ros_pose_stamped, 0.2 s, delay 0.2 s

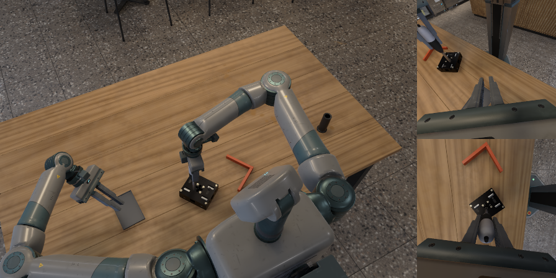R 463 21 179, 0 0 -100, -99 16 0, 35. L 465 322 182, -49 -47 -73, -71 71 2, 15. Base. Camera -162 278 1403, 50 -26 -83, -45 -90 1
right_pose: {position: {x: 0.4625, y: 0.0212, z: 0.1790}, orientation: {x: -0.648, y: 0.762, z: 0.000, w: 0.001}}
right_gripper: {position: 0.0346}
left_pose: {position: {x: 0.4646, y: 0.3216, z: 0.1824}, orientation: {x: 0.358, y: -0.858, z: 0.132, w: 0.343}}
left_gripper: {position: 0.0152}
base: {forward: 0.0000, left: 0.0000, turn_left: 0.000}

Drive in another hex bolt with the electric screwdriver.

right_pose: {position: {x: 0.4629, y: 0.0227, z: 0.1881}, orientation: {x: -0.647, y: 0.762, z: 0.003, w: 0.002}}
right_gripper: {position: 0.0246}
left_pose: {position: {x: 0.4649, y: 0.3218, z: 0.1822}, orientation: {x: 0.358, y: -0.858, z: 0.132, w: 0.343}}
